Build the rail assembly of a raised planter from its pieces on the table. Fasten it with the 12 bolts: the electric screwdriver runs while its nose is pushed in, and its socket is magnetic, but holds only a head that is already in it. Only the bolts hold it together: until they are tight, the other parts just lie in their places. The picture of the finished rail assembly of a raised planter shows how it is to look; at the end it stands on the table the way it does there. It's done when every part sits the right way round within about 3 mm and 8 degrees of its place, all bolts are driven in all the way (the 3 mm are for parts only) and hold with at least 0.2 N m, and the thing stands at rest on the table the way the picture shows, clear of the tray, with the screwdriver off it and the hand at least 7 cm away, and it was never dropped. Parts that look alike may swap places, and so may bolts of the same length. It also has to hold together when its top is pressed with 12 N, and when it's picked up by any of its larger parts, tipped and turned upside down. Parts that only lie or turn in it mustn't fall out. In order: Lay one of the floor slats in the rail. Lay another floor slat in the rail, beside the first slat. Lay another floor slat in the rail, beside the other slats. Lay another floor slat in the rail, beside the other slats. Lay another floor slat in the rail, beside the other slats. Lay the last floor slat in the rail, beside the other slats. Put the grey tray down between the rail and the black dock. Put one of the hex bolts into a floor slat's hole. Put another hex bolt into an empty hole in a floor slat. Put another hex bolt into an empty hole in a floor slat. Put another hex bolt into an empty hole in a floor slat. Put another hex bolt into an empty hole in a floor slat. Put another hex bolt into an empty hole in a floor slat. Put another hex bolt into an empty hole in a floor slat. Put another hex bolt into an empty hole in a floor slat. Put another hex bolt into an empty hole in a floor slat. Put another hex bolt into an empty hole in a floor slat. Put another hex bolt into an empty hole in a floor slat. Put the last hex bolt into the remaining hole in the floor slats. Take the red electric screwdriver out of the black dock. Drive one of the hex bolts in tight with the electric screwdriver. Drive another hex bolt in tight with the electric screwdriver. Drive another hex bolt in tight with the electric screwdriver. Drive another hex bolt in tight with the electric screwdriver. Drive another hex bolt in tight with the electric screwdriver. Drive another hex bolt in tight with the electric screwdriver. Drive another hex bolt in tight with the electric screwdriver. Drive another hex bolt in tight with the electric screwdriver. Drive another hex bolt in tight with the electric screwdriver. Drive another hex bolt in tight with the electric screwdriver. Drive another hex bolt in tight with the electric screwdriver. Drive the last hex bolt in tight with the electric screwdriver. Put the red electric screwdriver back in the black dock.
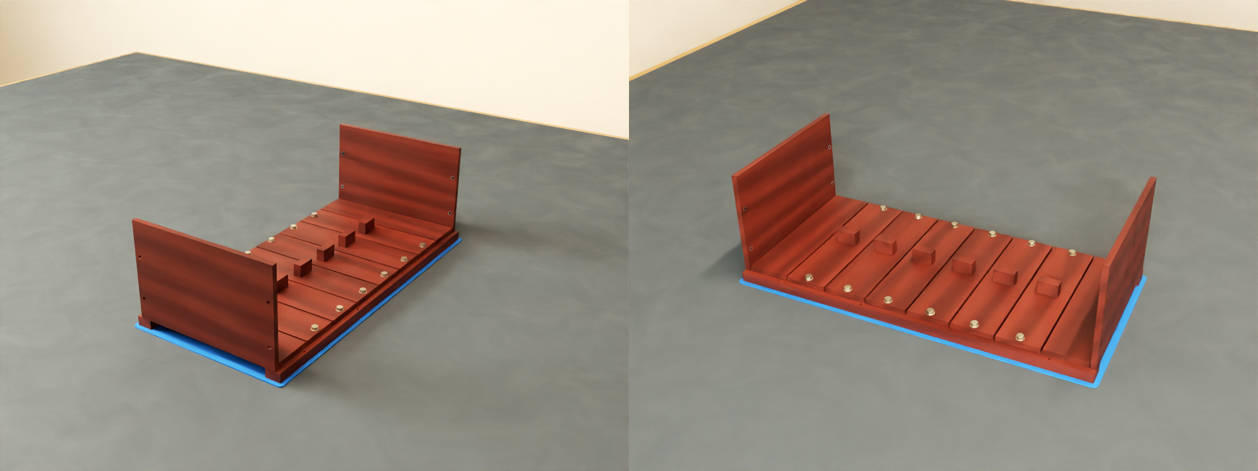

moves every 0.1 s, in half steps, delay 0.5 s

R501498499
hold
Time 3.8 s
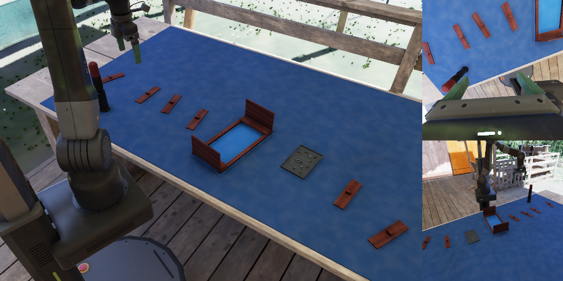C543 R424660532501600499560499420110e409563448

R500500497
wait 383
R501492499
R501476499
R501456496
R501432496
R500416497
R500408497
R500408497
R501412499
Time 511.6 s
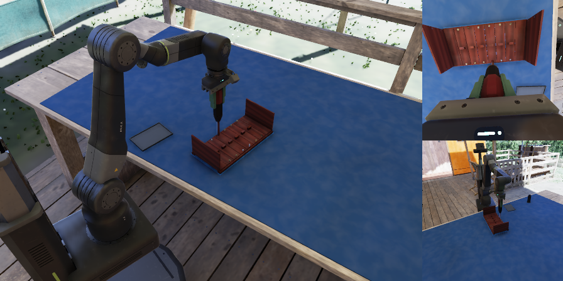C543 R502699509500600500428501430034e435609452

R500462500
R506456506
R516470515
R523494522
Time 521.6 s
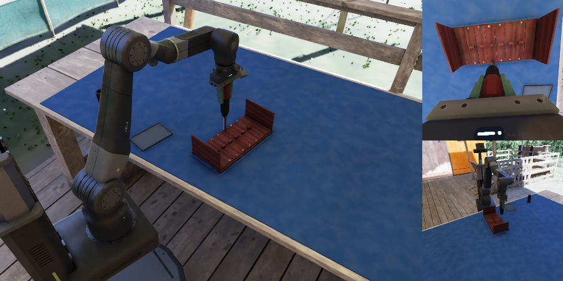C543 R509697515500600500428500430034e441613458

R514504514
R507508507
hold
hold
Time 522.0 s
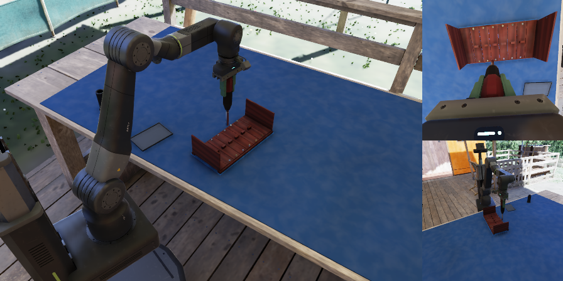C543 R512692519500600500428499430034e442614459

hold
hold
hold
hold
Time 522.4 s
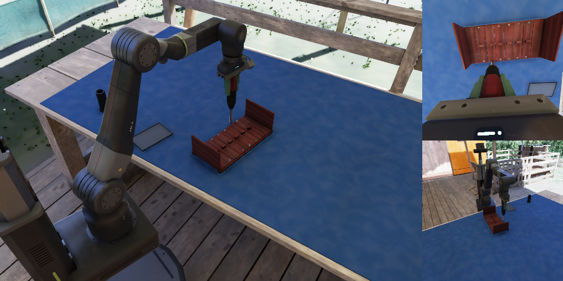C543 R515694522500600500428500430034e446617463

hold
hold
hold
hold
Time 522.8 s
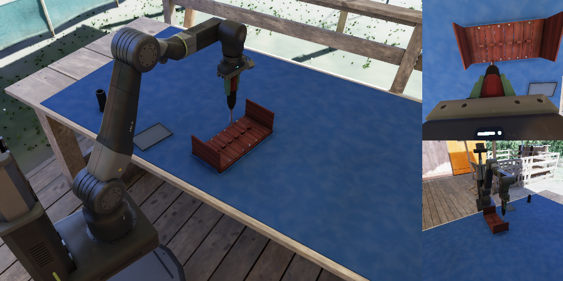C543 R515694522500600500428500430034e446617463

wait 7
R499498499
R499504499
R499508499
R500510497
R500510497
R499512499
hold
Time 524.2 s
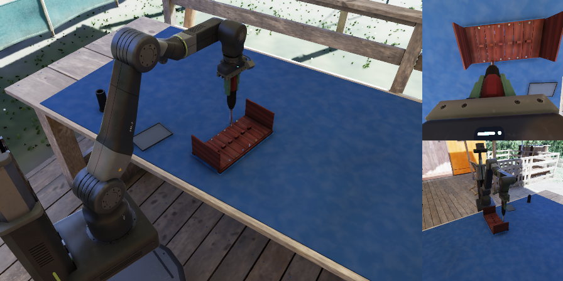C543 R515694522500600500428500430034e446617463

R497508500
R499508499
R499508499
hold
